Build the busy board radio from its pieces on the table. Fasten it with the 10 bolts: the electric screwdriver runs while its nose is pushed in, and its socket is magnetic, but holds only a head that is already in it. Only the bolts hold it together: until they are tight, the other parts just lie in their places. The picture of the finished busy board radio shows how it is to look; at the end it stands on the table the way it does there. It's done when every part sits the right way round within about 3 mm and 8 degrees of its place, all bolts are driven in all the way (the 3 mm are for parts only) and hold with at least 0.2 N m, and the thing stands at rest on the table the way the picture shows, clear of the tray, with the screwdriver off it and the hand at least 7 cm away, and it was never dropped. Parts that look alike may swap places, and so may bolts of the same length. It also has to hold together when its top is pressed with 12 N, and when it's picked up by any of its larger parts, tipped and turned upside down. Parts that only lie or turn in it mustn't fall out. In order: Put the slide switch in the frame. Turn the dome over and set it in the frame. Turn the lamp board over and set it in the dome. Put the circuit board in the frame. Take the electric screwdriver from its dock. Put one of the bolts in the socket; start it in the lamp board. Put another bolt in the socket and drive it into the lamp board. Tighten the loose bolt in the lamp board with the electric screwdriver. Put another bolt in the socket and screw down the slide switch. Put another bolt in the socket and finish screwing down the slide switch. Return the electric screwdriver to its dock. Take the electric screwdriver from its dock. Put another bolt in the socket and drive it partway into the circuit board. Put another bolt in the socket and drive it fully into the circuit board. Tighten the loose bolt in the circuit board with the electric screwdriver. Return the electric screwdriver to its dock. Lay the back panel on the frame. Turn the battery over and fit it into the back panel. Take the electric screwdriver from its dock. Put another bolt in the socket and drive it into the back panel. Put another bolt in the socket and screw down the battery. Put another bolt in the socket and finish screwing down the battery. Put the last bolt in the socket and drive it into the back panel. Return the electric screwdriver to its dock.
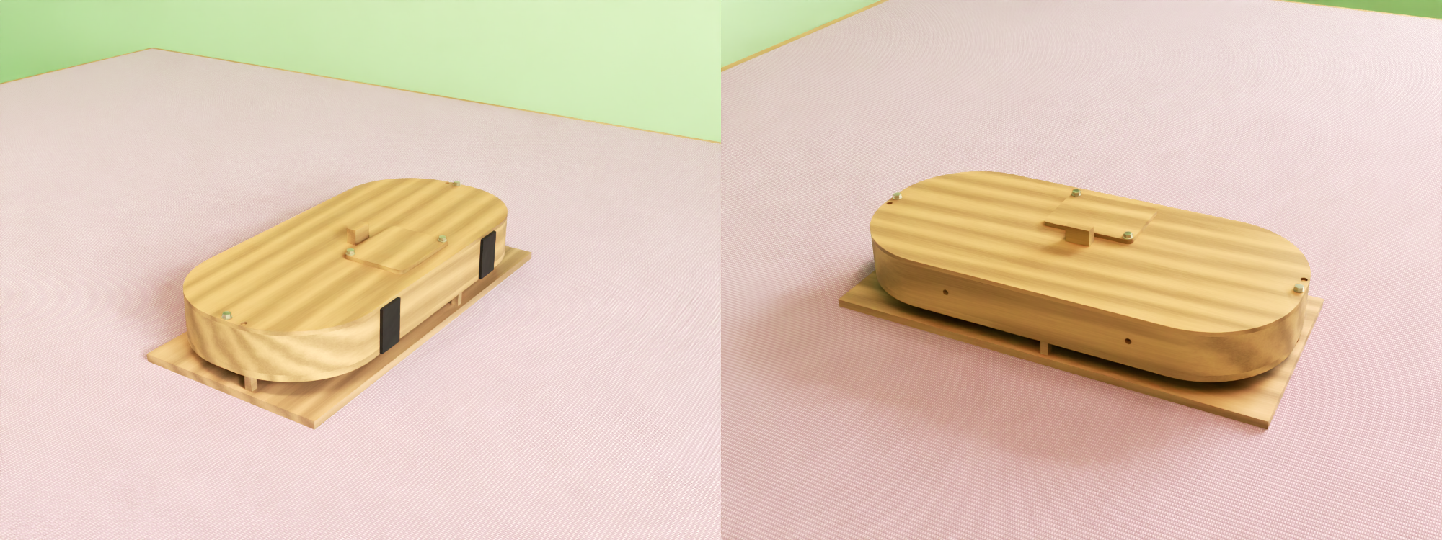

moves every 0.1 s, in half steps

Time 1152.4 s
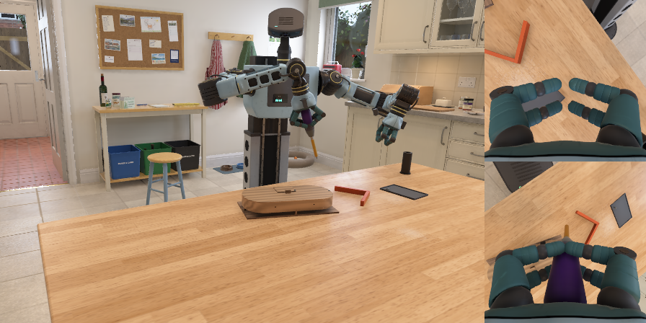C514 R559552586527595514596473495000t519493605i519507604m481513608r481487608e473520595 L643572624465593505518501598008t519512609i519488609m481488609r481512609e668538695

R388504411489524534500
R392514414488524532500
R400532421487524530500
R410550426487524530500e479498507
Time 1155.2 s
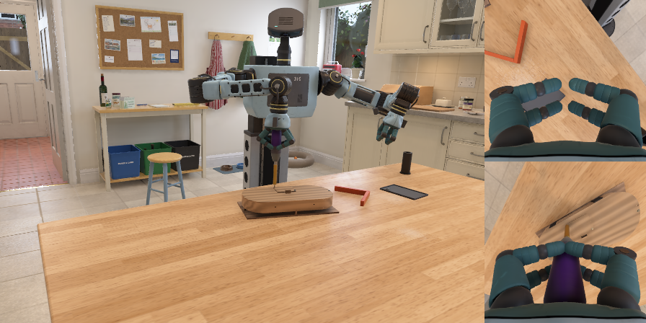C514 R530569564497600499596503472000t519493605i519507604m481513608r481487608e464520598 L644572624466594506519501598008t519512609i519488609m481488609r481512609e668538694

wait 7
R499498503
hold
R499500503
hold
hold
hold
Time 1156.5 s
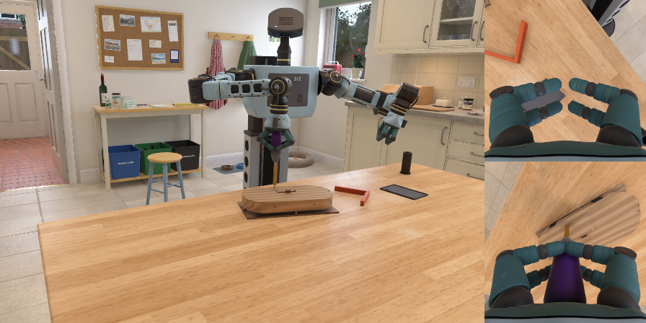C514 R530569564497600499596503472000t519493605i519507604m481513608r481487608e464520598 L644572624466594506519501598008t519512609i519488609m481488609r481512609e668538694

hold
hold
hold
hold
hold
R498496501
hold
hold
R498498501
R499500503
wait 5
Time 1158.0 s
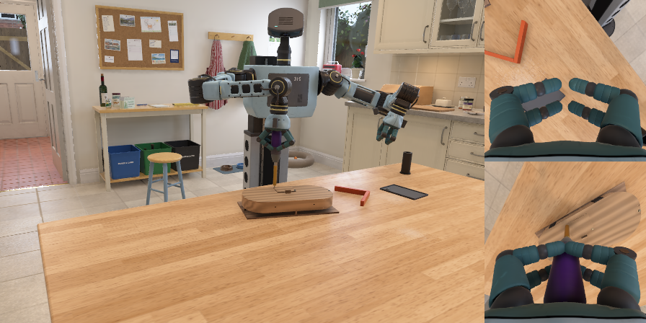C514 R530569564497600499596503472000t519493605i519507604m481513608r481487608e464520598 L644572624466594506519501598008t519512609i519488609m481488609r481512609e668538694

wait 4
R498498501
R498500501
hold
R498500501
R498500501
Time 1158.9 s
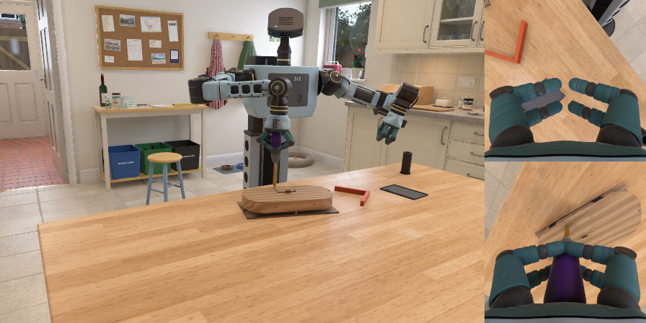C514 R530570564497600499596503472000t519493605i519507604m481513608r481487608e464520598 L644572624466594506519501598008t519512609i519488609m481488609r481512609e668538694

R496498497
R495498496
hold
hold
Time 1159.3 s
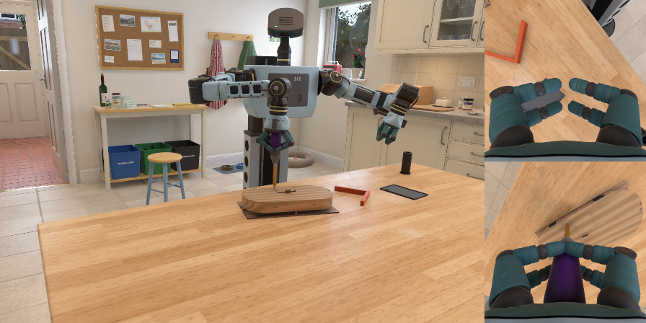C514 R530570563497600499596503472000t519493605i519507604m481513608r481487608e464520598 L644572624466594506519501598008t519512609i519488609m481488609r481512609e668538694

R500496504
R502496508
R503498510
R503500510
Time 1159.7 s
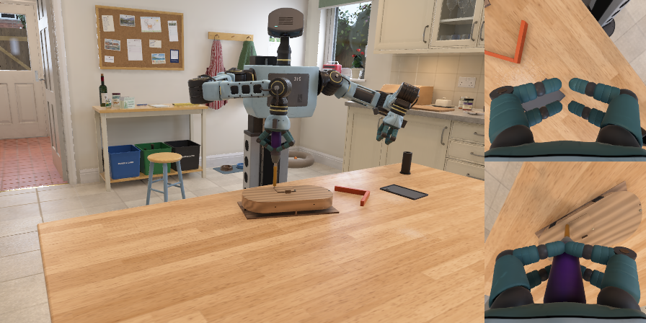C514 R530570564497600499596503472000t519493605i519507604m481513608r481487608e464520598 L644572624466594506519501598008t519512609i519488609m481488609r481512609e668538694

hold
hold
R500498500
R498498497
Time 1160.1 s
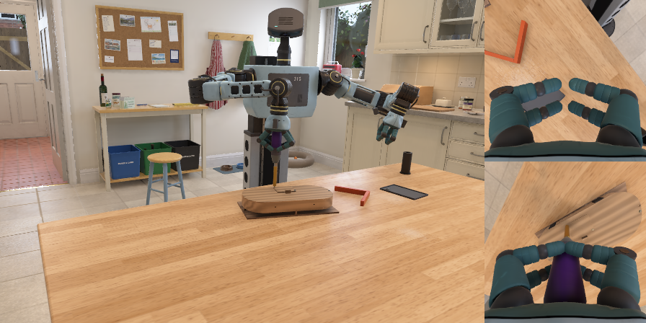C514 R530570564497600499596503472000t519493605i519507604m481513608r481487608e464520598 L644572624466594506519501598008t519512609i519488609m481488609r481512609e668538694

R501498497
R503498498
hold
hold
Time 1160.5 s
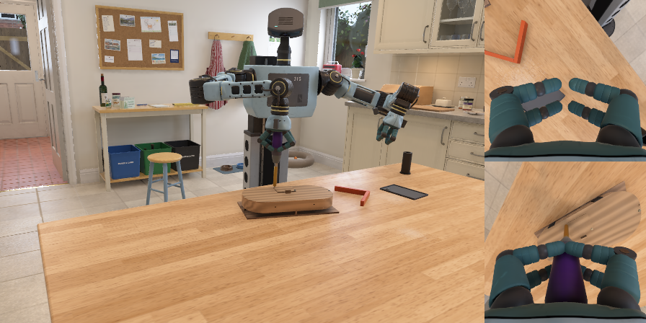C514 R531570564497600499596503472000t519493605i519507604m481513608r481487608e465520598 L644572624466594506519501598008t519512609i519488609m481488609r481512609e668538694

R497500502
R495500503
R493500504
R493500504
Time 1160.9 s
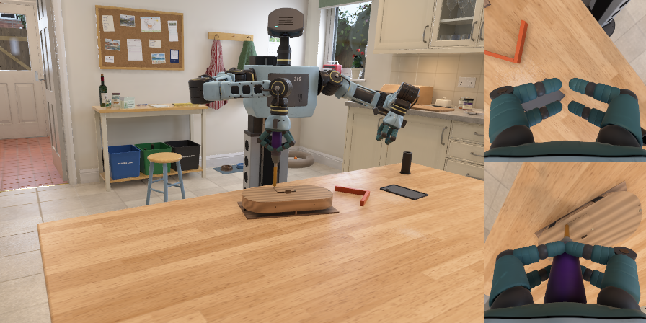C514 R530570564497600499596503472000t519493605i519507604m481513608r481487608e464520598 L644572624466594506519501598008t519512609i519488609m481488609r481512609e668538694

hold
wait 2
R501500502
hold
hold
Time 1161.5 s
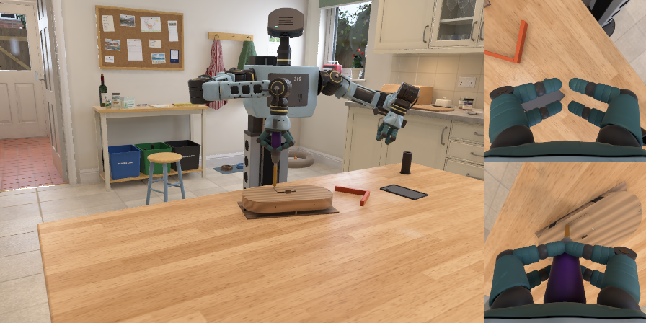C514 R530570564497600499596503472000t519493605i519507604m481513608r481487608e464520598 L644572624466594506519501598008t519512609i519488609m481488609r481512609e668538694

R500502500
hold
hold
R499502503
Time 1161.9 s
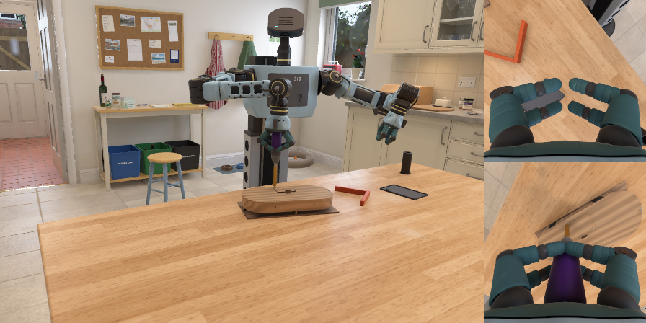C514 R530570564497600499596503472000t519493605i519507604m481513608r481487608e464521598 L644572624466594506519501598008t519512609i519488609m481488609r481512609e668538694

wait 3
R498502501
hold
R498504501
R498506501
hold
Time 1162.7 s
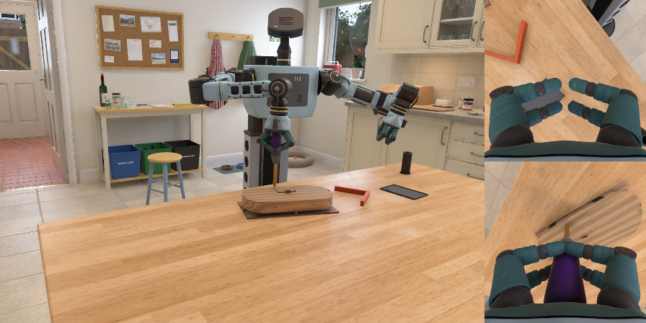C514 R530570564497600499596503472000t519493605i519507604m481513608r481487608e464521598 L644572624466594506519501598008t519512609i519488609m481488609r481512609e668538694

hold
R499506503
hold
hold
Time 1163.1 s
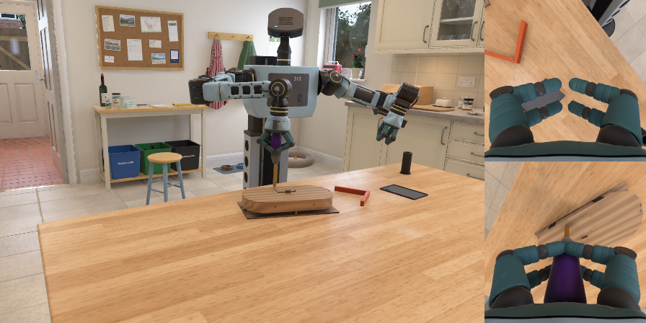C514 R530571564497600499596503472000t519493605i519507604m481513608r481487608e464521598 L644572624466594506519501598008t519512609i519488609m481488609r481512609e668538694

hold
R498506501
hold
hold
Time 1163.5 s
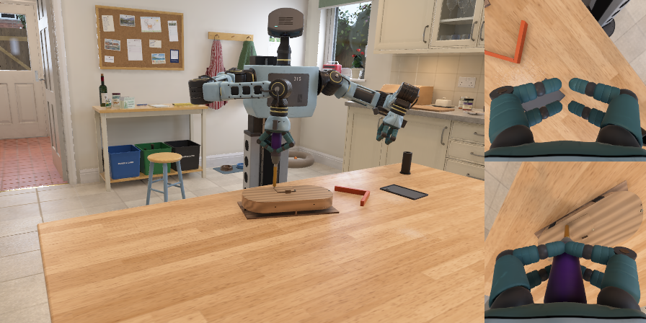C514 R530571564497600499596503472000t519493605i519507604m481513608r481487608e464521598 L644572624466594506519501598008t519512609i519488609m481488609r481512609e668538694

hold
R498506501
hold
hold
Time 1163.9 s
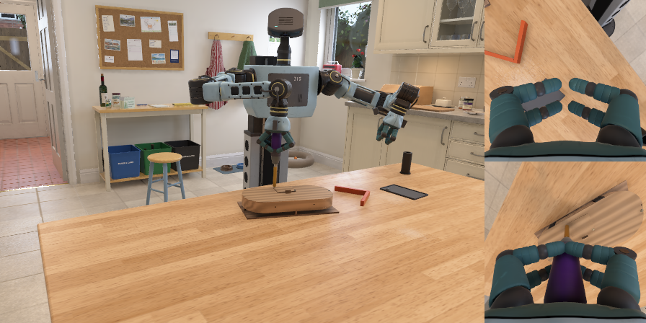C514 R530571564497600499596503472000t519493605i519507604m481513608r481487608e464521598 L644572624466594506519501598008t519512609i519488609m481488609r481512609e668538694

R499506503
hold
hold
hold
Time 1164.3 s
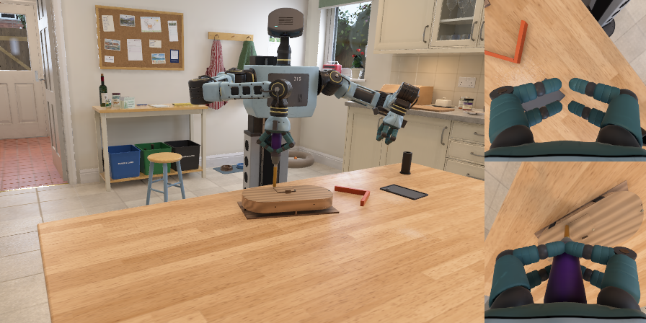C514 R530571564497600498596503472000t519493605i519507604m481513608r481487608e464521598 L644572624466594506519501598008t519512609i519488609m481488609r481512609e668538694

hold
hold
hold
hold
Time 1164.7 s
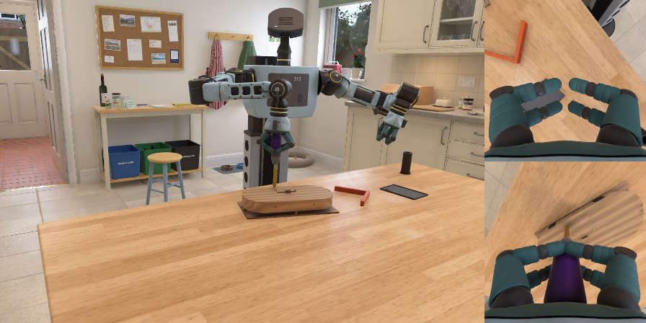C514 R530571564497600498596503472000t519493605i519507604m481513608r481487608e464521598 L644572624466594506519501598008t519512609i519488609m481488609r481512609e668538694

hold
R498506501
hold
hold
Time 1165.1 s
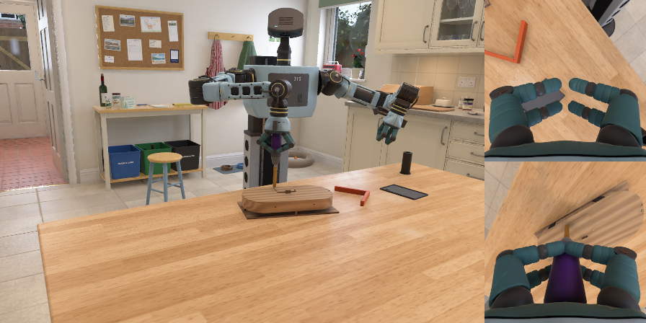C514 R530571564497600498596503472000t519493605i519507604m481513608r481487608e464521598 L644572624466594506519501598008t519512609i519488609m481488609r481512609e668538694

hold
R499506503
hold
hold
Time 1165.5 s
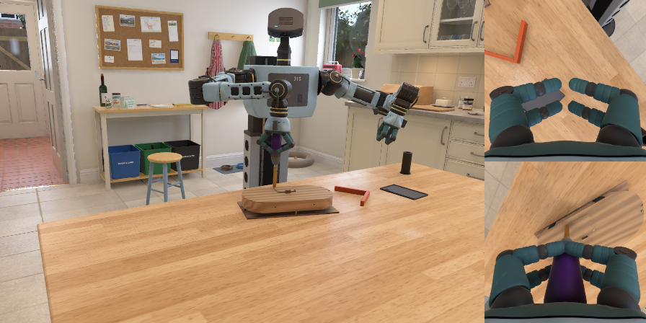C514 R530571564497600498596503472000t519493605i519507604m481513608r481487608e464521598 L644572624466594506519501598008t519512609i519488609m481488609r481512609e668538694

R498506501
hold
hold
R499506503
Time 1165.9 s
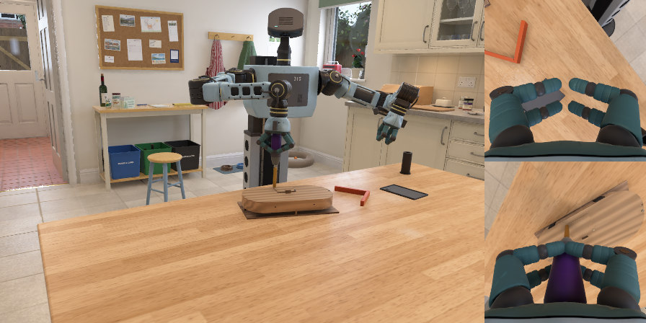C514 R530571564497600499596503472000t519493605i519507604m481513608r481487608e464521598 L644572624466594506519501598008t519512609i519488609m481488609r481512609e668538694

hold
hold
hold
R498506501
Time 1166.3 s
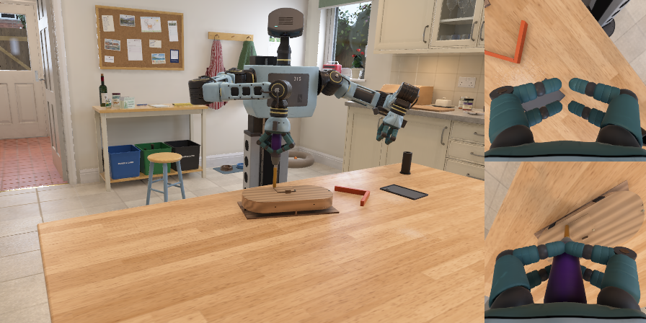C514 R530572564497600498596503472000t519493605i519507604m481513608r481487608e464521598 L644572624466594506519501598008t519512609i519488609m481488609r481512609e668538694

hold
hold
R499506503
hold
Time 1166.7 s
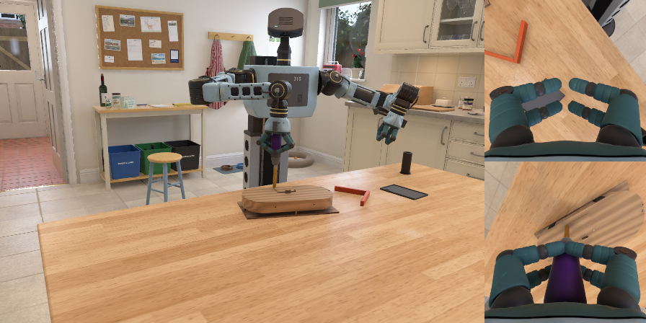C514 R530572564497600499596503472000t519493605i519507604m481513608r481487608e464521598 L644572624466594506519501598008t519512609i519488609m481488609r481512609e668538694

R499506503
hold
Ri500493494
hold
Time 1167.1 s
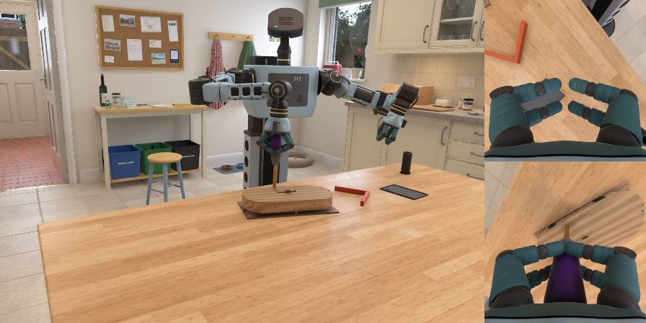C514 R530572564497600498596503472000t519493605i519506604m481513608r481487608e464521598 L644572624466594506519501598008t519512609i519488609m481488609r481512609e668538694

hold
hold
hold
hold
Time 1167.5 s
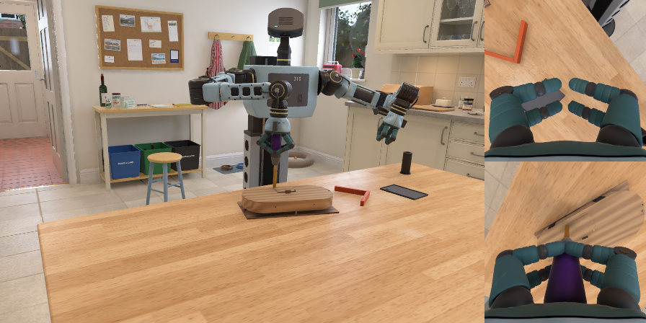C514 R530572564497600498596503472000t519493605i519506604m481513608r481487608e464521598 L644572624466594506519501598008t519512609i519488609m481488609r481512609e668538694

R501502502500500500500
R501498502
R488498500500500488500
R470500501500500472500
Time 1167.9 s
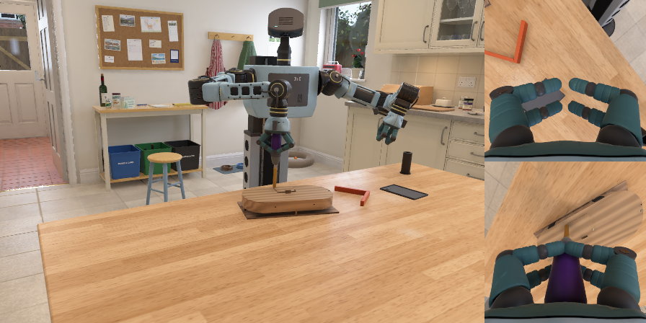C514 R530571564497600498596502472000t519493605i519506604m481513608r481487608e464521598 L644572624466594506519501598008t519512609i519488609m481488609r481512609e668538694

R453504499502500458500
R444508499503500452500
R443514497504500450500
R448520497504500450500
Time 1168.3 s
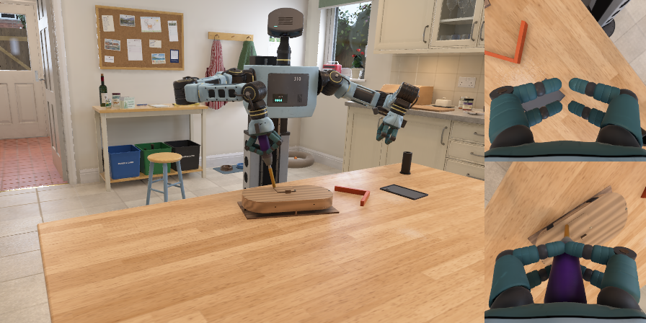C514 R522573563526596500593475472000t519493605i519506604m481513608r481487608e449522608 L644572624466594506519501598008t519512609i519488609m481488609r481512609e668538694

R451522498502500451500
R453524499503500452500
R463516500502500462500
R477506499
